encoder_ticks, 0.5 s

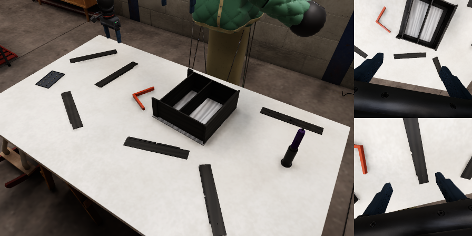R joints 74 79 -80 129 -95 85 58, 566 -399 1001, 1 5 -100, -14 -99 -5, 84. L joints 96 35 -66 106 103 -115 75, 692 100 1340, 0 0 -100, 0 100 0, 110. Torso joints 725. Base. Camera 1524 628 1758, -59 -38 -71, -54 84 0
2886,2944,1140,3516,969,3011,2706,84,3138,2450,1299,3256,3218,743,2897,110,725,0,0,2048

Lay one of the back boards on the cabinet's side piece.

2842,2939,1033,3496,869,2891,2708,74,3145,2448,1300,3251,3223,739,2897,110,718,0,0,2048
